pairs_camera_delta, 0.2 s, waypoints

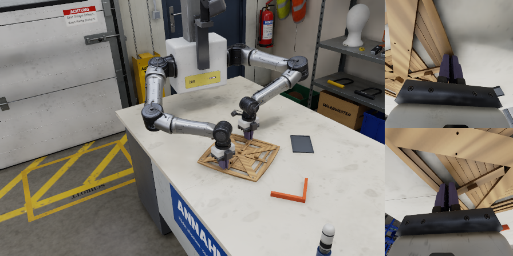R 139 164 1423, 6 86 51, 84 -32 43, 5. L 284 42 1613, 7 86 51, 87 -30 40, 5. Base. Camera 896, -6 -86 -51

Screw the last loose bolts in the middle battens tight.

R: position x=+4 y=-1 z=+1 rotation rx=+0.8 ry=+11.7 rz=+6.9 grip=+1 | L: position x=+3 y=-1 z=+1 rotation rx=+1.0 ry=+9.3 rz=+5.6 grip=+1
